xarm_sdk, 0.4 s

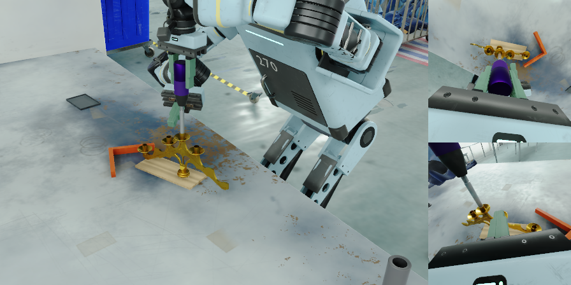R 488 23 896, 71 62 -34, 66 -76 0, 0. L 492 90 1034, 2 0 -100, 35 -94 1, 36. Base. Camera 1000 1012 1442, -48 -73 -48, -84 54 1
right.set_servo_cartesian([488.0, 22.9, 896.5, -179.8, -70.1, 40.7])
right.set_gripper_position(0)
left.set_servo_cartesian([491.9, 90.0, 1033.6, 179.6, -1.3, 20.3])
left.set_gripper_position(277)
base.move(0.0, 0.0, 0.0)

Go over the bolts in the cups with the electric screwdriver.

right.set_servo_cartesian([488.0, 23.0, 896.5, -179.7, -70.0, 40.8])
right.set_gripper_position(1)
left.set_servo_cartesian([490.2, 90.1, 1033.5, 179.8, -0.8, 20.2])
left.set_gripper_position(2)
base.move(-0.2, 0.0, 0.0)
